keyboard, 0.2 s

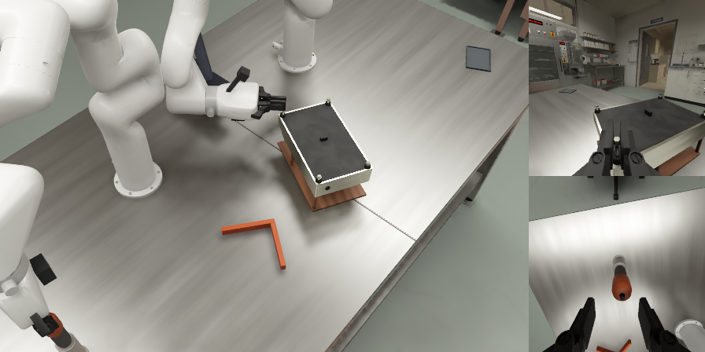R -381 819 351, 1 100 0, -63 0 78, 55. L 34 908 955, 100 -1 -7, -7 0 -100, 8. Camera 1065, 0 79 62, 100 0 0

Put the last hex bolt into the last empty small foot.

L> f2 s1 x8
